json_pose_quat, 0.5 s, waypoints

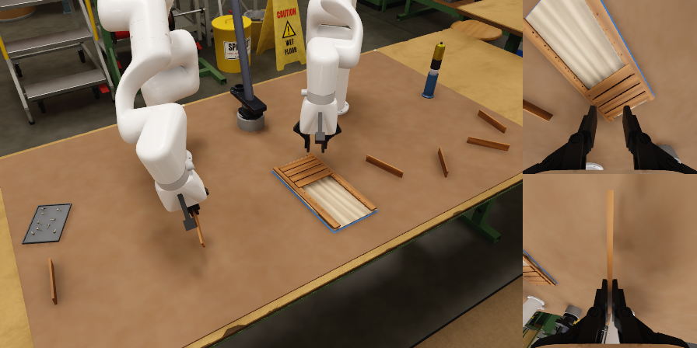R 425 -409 128, -20 29 -93, -28 -93 -23, 5. L 384 3 146, 0 -1 -100, -56 -83 1, 36. Camera 1214 -668 900, -67 39 -64, 51 86 -1
{"right": {"position": [0.425, -0.409, 0.128], "rotation": [0.134, -0.975, 0.126, 0.122], "gripper": 0.005}, "left": {"position": [0.384, 0.003, 0.146], "rotation": [0.005, 0.957, -0.290, 0.001], "gripper": 0.036}}

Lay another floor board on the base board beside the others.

{"right": {"position": [0.456, -0.293, 0.131], "rotation": [0.347, -0.914, -0.029, 0.209], "gripper": 0.000}, "left": {"position": [0.411, 0.004, 0.184], "rotation": [0.004, 0.981, 0.193, -0.001]}}
